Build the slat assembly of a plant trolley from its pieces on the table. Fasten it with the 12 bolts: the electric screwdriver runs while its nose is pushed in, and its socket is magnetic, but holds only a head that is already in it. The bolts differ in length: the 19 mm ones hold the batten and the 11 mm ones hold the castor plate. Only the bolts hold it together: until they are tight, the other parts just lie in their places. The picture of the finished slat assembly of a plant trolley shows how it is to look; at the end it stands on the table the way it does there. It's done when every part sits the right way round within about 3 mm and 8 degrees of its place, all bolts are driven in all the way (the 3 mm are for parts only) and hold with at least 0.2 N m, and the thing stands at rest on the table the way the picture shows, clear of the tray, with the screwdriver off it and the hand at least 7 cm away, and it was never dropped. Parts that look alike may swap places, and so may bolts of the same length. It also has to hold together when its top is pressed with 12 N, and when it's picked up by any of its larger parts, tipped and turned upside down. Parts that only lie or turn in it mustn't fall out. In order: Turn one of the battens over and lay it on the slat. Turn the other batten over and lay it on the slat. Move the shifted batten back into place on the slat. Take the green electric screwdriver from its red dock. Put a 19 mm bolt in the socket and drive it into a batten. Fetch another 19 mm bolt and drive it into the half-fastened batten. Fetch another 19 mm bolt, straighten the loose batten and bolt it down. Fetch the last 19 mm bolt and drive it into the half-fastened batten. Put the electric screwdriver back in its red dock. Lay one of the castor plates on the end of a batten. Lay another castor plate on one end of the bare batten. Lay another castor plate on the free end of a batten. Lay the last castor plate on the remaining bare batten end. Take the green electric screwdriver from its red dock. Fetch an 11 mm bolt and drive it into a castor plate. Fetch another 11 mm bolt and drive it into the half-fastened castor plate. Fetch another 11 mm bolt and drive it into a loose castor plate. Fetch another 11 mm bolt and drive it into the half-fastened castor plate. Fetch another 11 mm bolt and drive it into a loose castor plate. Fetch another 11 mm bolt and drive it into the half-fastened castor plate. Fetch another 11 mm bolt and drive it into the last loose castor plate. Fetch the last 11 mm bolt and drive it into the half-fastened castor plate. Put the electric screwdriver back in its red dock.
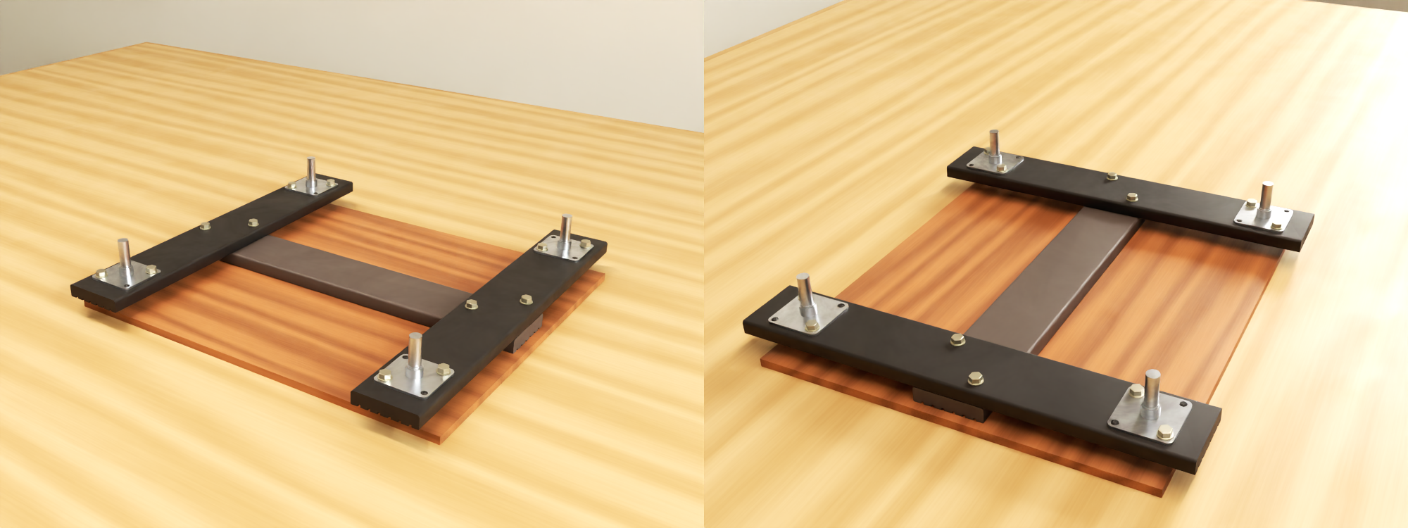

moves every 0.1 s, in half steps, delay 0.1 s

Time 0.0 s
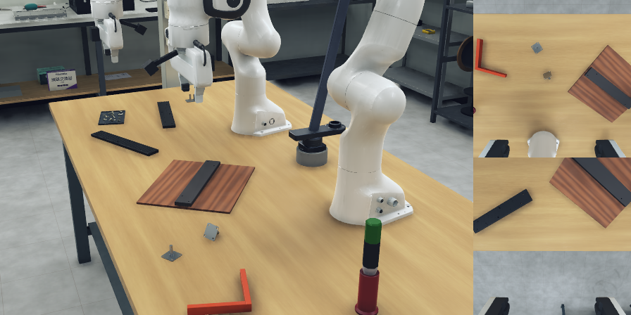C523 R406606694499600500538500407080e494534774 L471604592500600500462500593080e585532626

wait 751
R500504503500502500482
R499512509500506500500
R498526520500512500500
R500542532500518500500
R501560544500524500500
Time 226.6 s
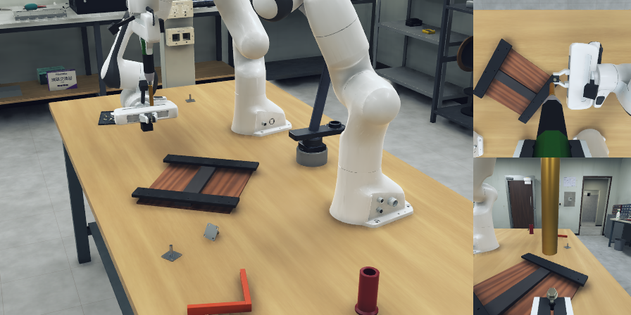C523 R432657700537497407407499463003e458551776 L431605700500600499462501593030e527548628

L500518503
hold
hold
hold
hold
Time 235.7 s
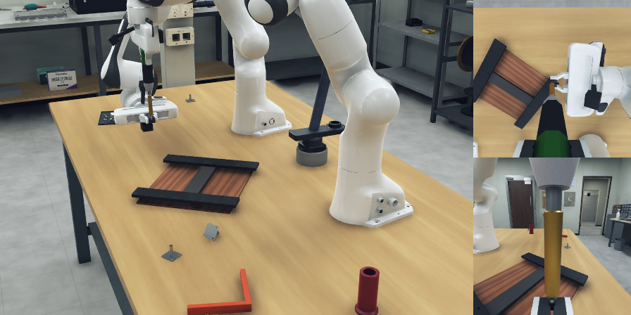C523 R431657700537497407407499463003e457551776 L430612701500600499462501593030e525550628

R499498502511500505500 L500504497
R499498502513500506500
R499498502514500505500 L501504498
R499498502514500505500 L500506500
R499498502509500504500 L500508500
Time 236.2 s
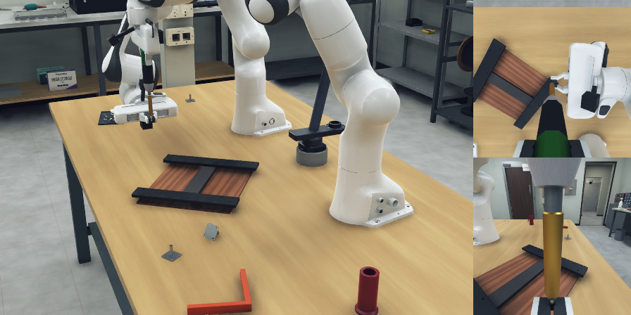C523 R431657700537509408407500463003e462548776 L430612701500600500462500593030e525550627

L500510500
L500512500
L500512500
L500510500
hold
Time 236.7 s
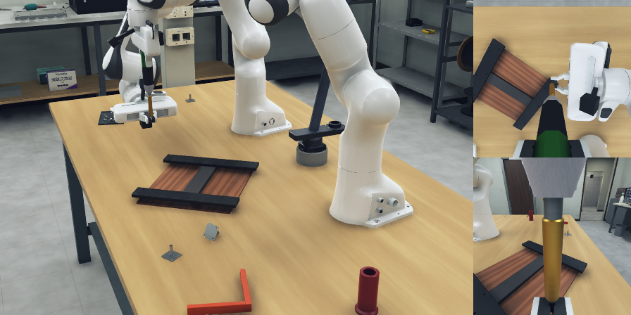C523 R431657700537512408407500463003e464546775 L430613701500600500462500593029e525550627

L500502500
L500498500
L500496500
hold
L500498500
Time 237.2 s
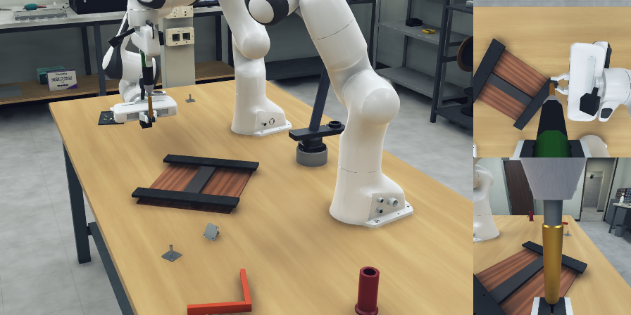C523 R431657700537512408407500463003e464546775 L430613701500600500462500593030e525550627

hold
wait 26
R500500500500500500515
R500500500500500500514
hold
hold
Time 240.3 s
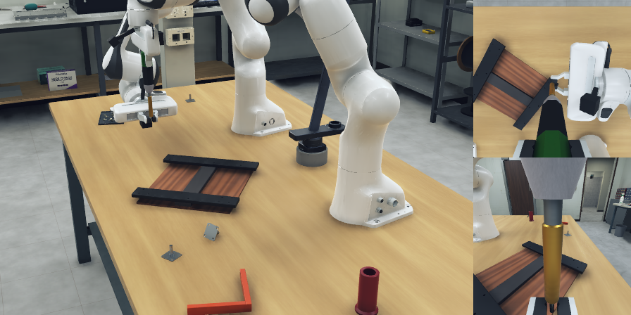C523 R431657700537512408407500463017e464546775 L430613701500600500462500593030e525550627

R499500502 L500496500
R496500512 L500492500
R490498525500500503500 L501486498
R479494547501500506500 L502484497
R474496562501500513500 L505488486
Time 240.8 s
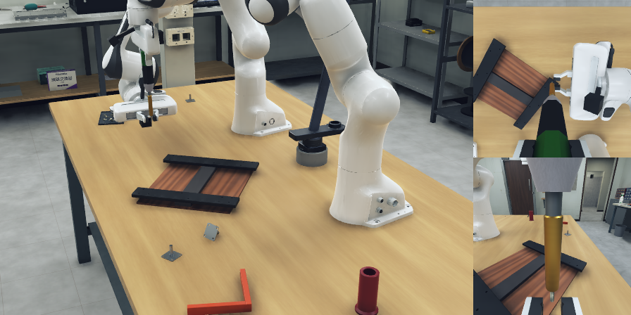C523 R430657703537512408407499463017e464546776 L431612701500600500463500593030e525550627

R471504570503500534500 L513500468
R470512567504498554500 L522512447
R470512564505494562500 L535524429
R471514563508492565500 L541528417
R469514561510490566500 L543530408
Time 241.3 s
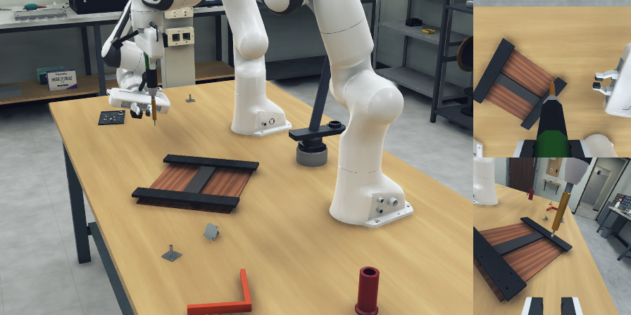C523 R423658721531527409414467461017e468543781 L435614690500600500463500593030e534543624

R471516563511488564500 L543530408
R470514564512486562500 L541530409
R470514564514482561494 L543530411
R470514564516478560500 L543530411
R470516564518476559496 L543530411499500502500
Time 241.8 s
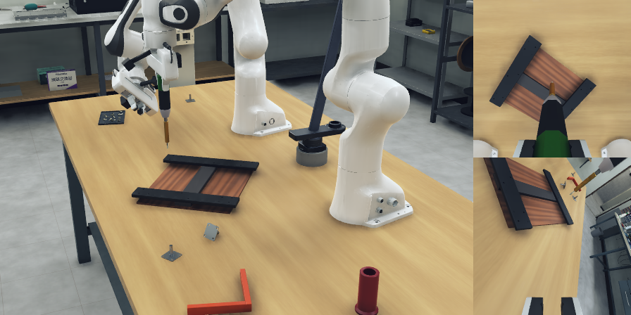C523 R414662738519550416452430447013e475539784 L447623666500600501463499593030e554535626

R468516563519474557500 L541530409
R467516565521470554500 L543530411
R467514567522466552500 L542528412
R468514570524462549500 L539530420e529500518
R468514570525458544500 L528536439
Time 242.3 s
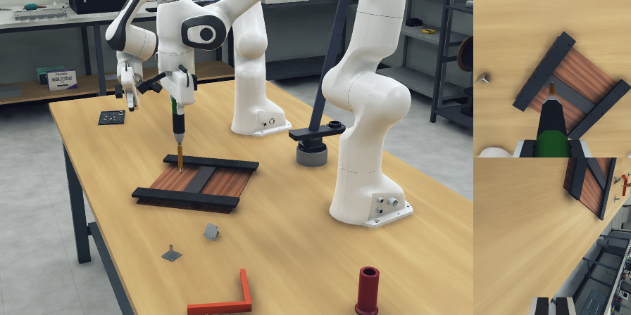C523 R406666756508571430509429430007e477538786 L458632641499600501463499593030e568533632

R468514570525456542500 L516540463
R468516570525452537500 L508534481
R466514569525450534500 L503522495
R468516570525448530500 L502510501
R469516571526446526500
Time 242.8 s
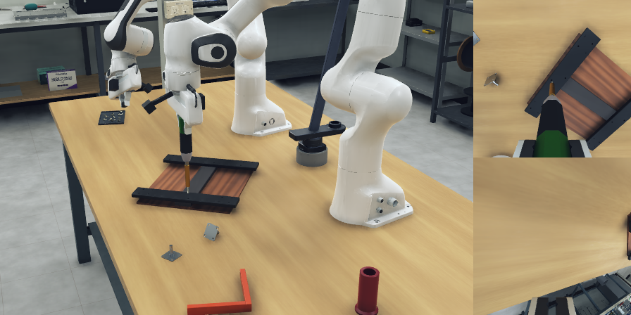C523 R397670775504587450563459434007e474539788 L463641632499600500463499593030e567533632

R468516570525442520500
R468516570525442517500
R468514573525440513500
R469514571523440509500
R468514570523440506500
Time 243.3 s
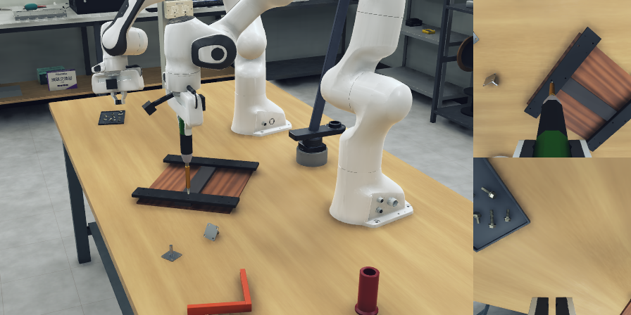C523 R389673795508596474595485473007e468543790 L463641632499600500463499593030e567533632

R468516570522438503500
R467514572522438501500
R471518570519442497500
R475528556515452496500
R484542540512466496500
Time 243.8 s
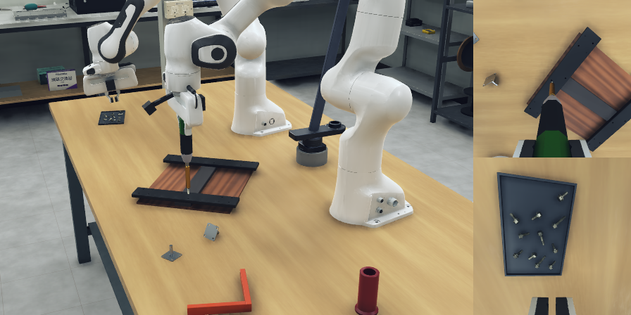C523 R380677814514599500595486527007e459549792 L463641632499600500463499593030e567533632

R493554520507484497500
R498556503503496500500
R501546498
R500528497
R501512498
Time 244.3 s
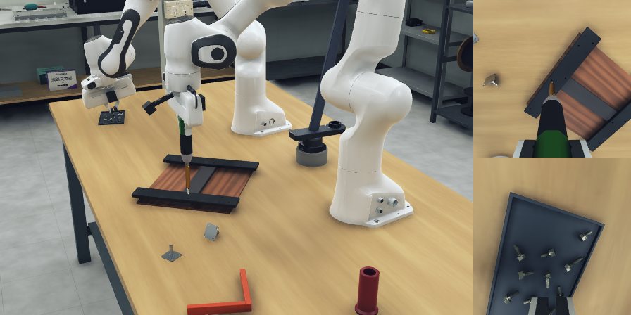C523 R378690820516598508589482541007e450557793 L463641632499600500463499593030e567533632

hold
R500500500
hold
hold
hold
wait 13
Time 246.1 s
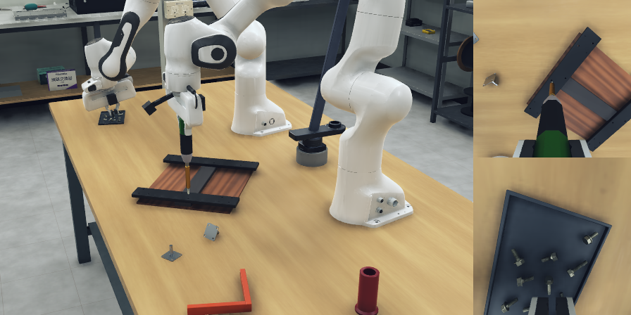C523 R378691820516598508589482541007e449558793 L463641632499600500463499593030e567533632

hold
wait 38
L500506497
L501514496502500501500
L501516496
hold
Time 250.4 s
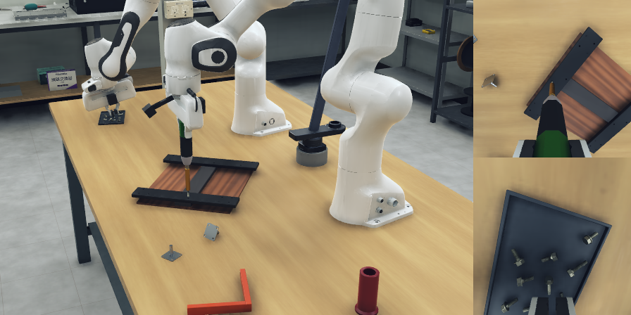C523 R378691820516598508589482541007e449558793 L463643631499600501463499593030e566533631

hold
hold
hold
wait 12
L499498502498500499500
hold
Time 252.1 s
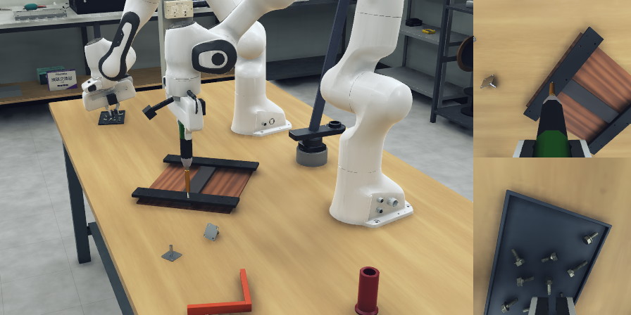C523 R378691820516598508589482541007e449558793 L463644631499600501463499593030e566533630

hold
hold
hold
hold
hold
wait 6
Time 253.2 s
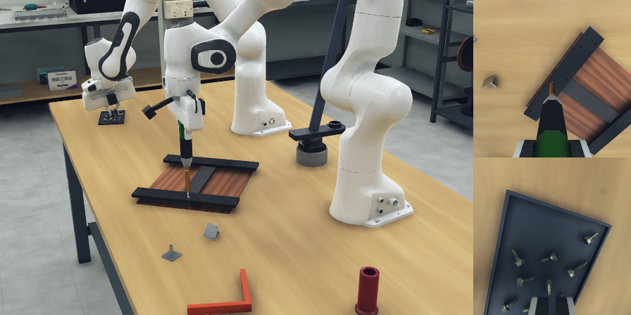C523 R378691820516598508589482541007e449558793 L463644631499600500463499593030e565533630

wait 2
L500500500
L500506500
L500510500
L500512500
L500512500
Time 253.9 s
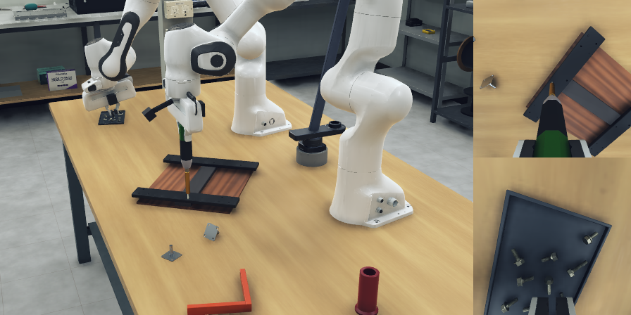C523 R378691820516598508589482541007e449558793 L462645631499600500463499593030e564533629

L500512500
L500508500
L502506501
L502508501
L502508501
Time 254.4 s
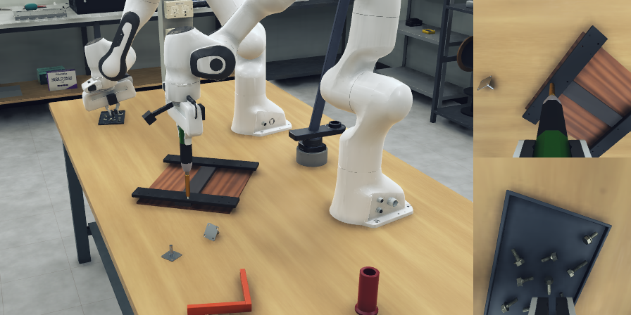C523 R378691820516598508589482541007e449558793 L462648631499600500463500593030e563533628

hold
L501508498
L500508500
hold
L502508501
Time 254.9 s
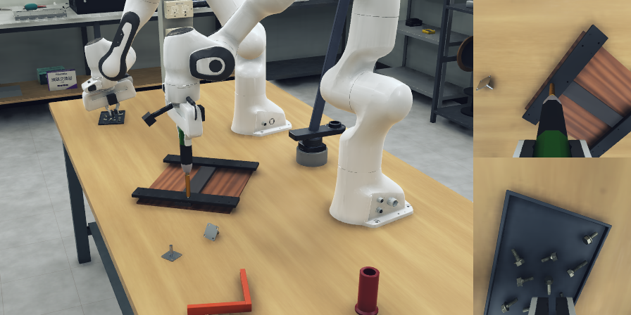C523 R378691820516598508589482541007e449558793 L462648631500600500463500593030e562533627

hold
hold
hold
hold
Le496500488
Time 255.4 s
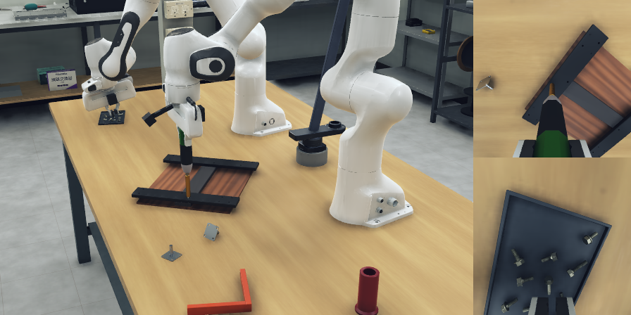C523 R378691820516598508589483541007e449558793 L462648631500600500463500593030e562533627

L501508498
L501510498
hold
L502508501
hold
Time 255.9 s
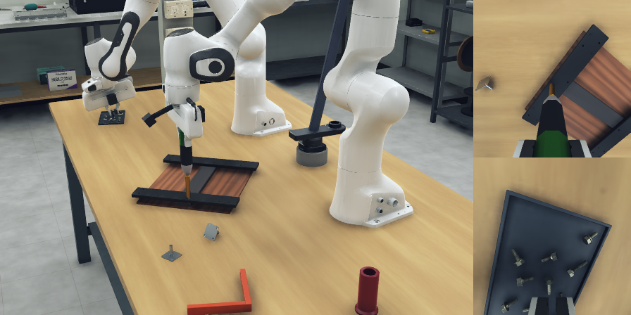C523 R378691820516598508589482541007e449558793 L462649631500600501463499593030e561533626

L502510501
hold
L501510498
hold
hold
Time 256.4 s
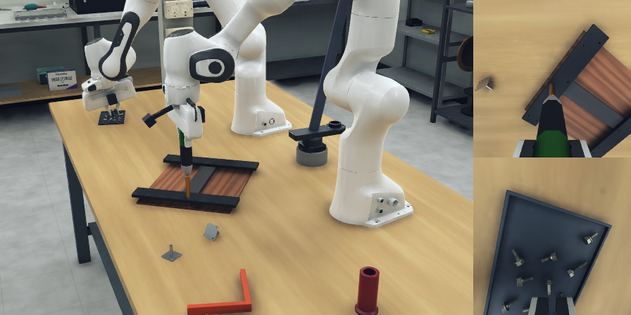C523 R378691820516598508589483541007e449558793 L462649631500600501463499593030e561533626

L502510501
hold
hold
hold
hold
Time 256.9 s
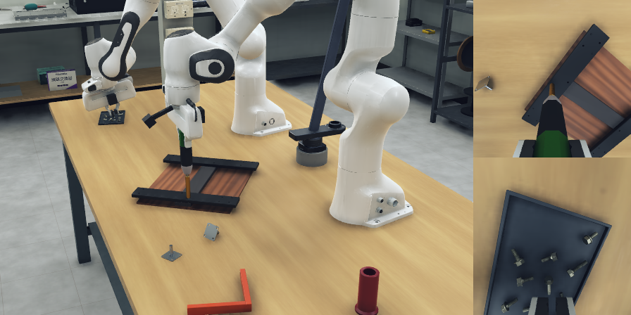C523 R378691820516598508589483541007e449558793 L462649631500600500463499593030e561533625

L502510501
hold
L503510500
hold
hold
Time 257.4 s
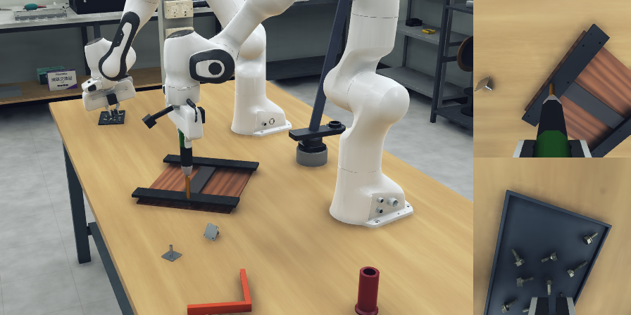C523 R378691820516598508589483541007e449558793 L462650631500600501463499593030e561533625

L500510500
hold
L502510501
L503510500
hold
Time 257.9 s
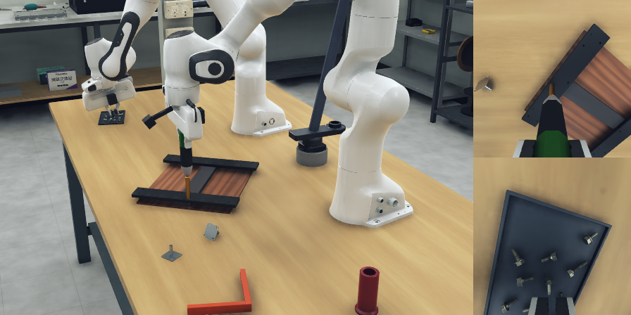C523 R378691820516598508589483541007e449558793 L462650631500600500463500593030e560533625

hold
L502510501
hold
hold
hold
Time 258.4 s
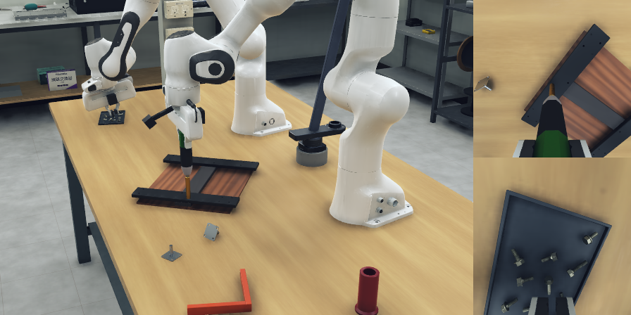C523 R378691820516598508589483541007e449558793 L462650631500600500463500593030e560533625

hold
hold
hold
hold
hold
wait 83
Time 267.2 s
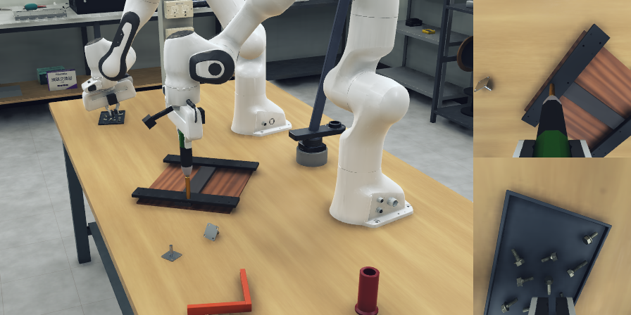C523 R378691820516598508589483541007e449558793 L462650631500600500463500593030e560533625

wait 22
R498502499
R498510499500498500500
R500518500
R500516500500498500500
R500506500
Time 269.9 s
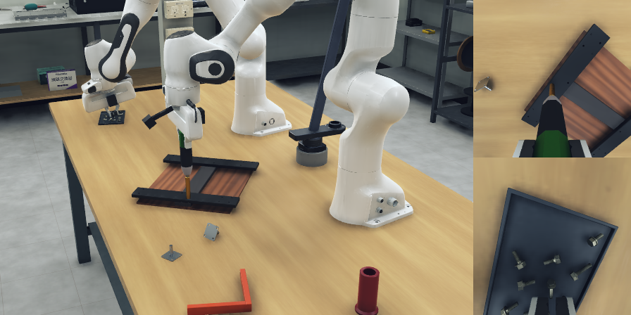C523 R378693819516598508589482542007e448559793 L462650631500600500463500593030e560533625

hold
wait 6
R500502500
hold
R500504500
hold
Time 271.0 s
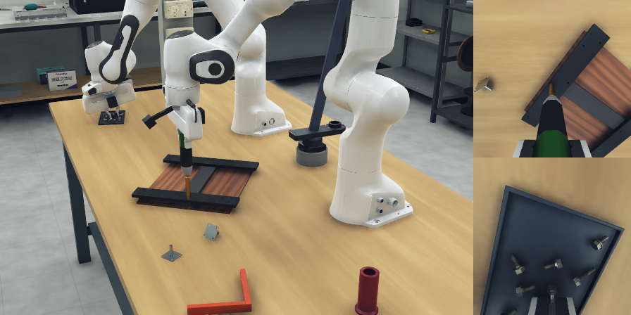C523 R378694819515598508589483542007e448560794 L462650631500600500463500593030e560533625

hold
R500502500
hold
hold
R496500499
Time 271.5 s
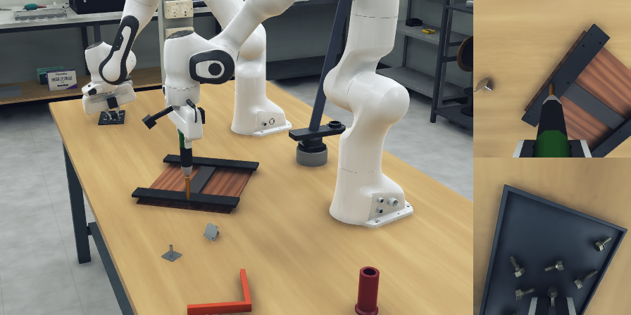C523 R378695819515598508589483542007e447560794 L462650631500600500463500593030e560533625

R494500498499500502500
R497502498497500508500
R498502499494500513500
R500502500492500514500
R500502500494500513500
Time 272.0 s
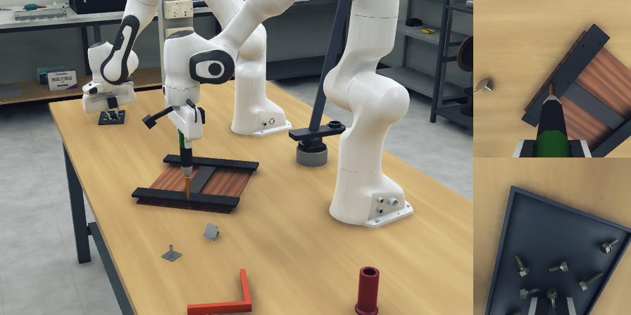C523 R377695819509599505590490543007e448560795 L462650631500600500463500593030e560533625

R500502500494500513500
R500502500494500513500
hold
hold
hold
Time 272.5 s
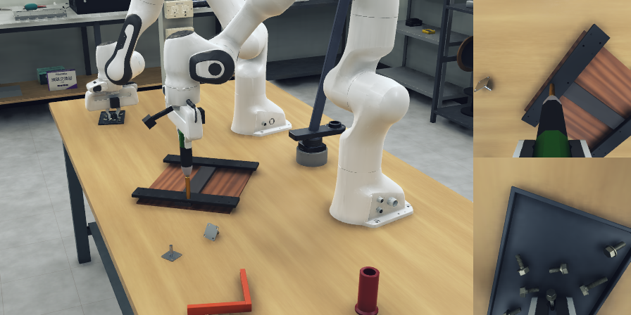C523 R377696819500600500590500543007e449558799 L462650631500600500463500593030e560533625

R500502500500500500497
hold
hold
R501500498
R501500498500500500497
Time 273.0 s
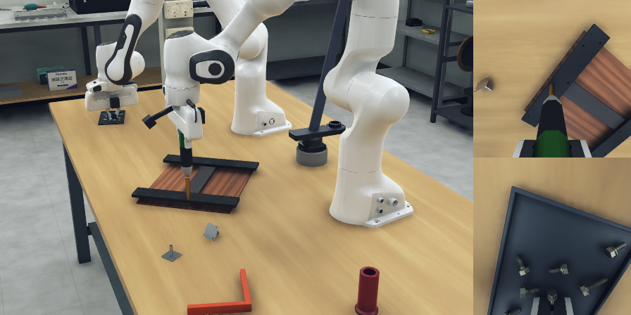C523 R377696819500600500590500543003e449559799 L462650631500600500463500593030e560533625

hold
hold
R500500500500500500504
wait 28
R500496500 L503506500
R500486500 L503496500
R500470500 L502478501
R500450500 L502454501
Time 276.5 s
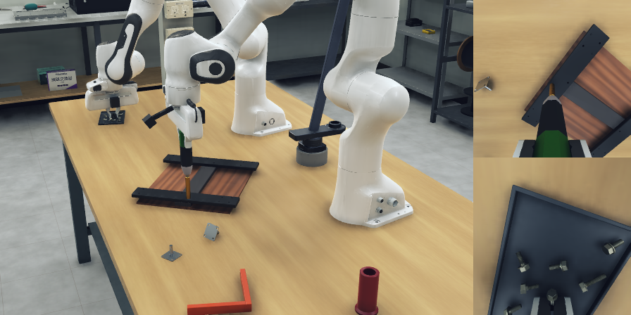C523 R377694819500600500590500543003e450558799 L462649631499600501463499593030e561533626

R501434496498504499500 L495432511
R507428480493514500500 L483428535
R516438463487528501500 L472434561
R526460442478544499500 L464442580
R531480429472554498500 L460450589
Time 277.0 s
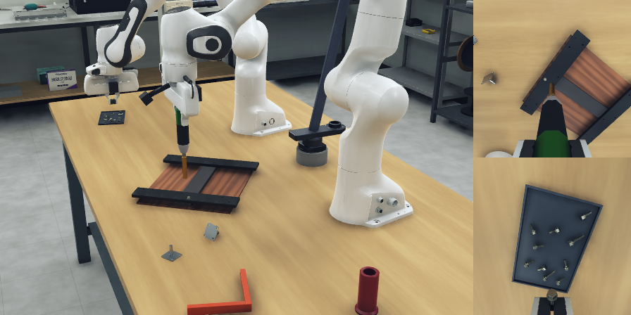C523 R379678815498600495594503533003e461548797 L459634638499600500463500593030e568532630

R532488423469558495500 L459452591
R532488423469558493500 L459450591
R532488423466556489500 L457452589
R532488423466554486500 L457454589
R532488423467554481500 L459454591
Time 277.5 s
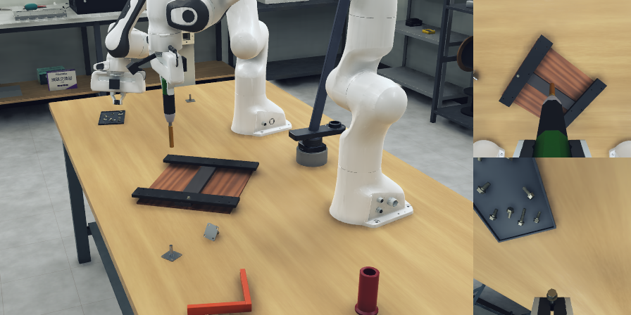C523 R388674795494595470598500478003e469542794 L448621662499600500463500593030e558534628

R534488424466552479500 L460454592
R534488424466550476500 L460454589
R533488425466548471500 L460454589500500503500e427532496
R533488425465544466500 L460456589
R533488428465542463500 L462466578
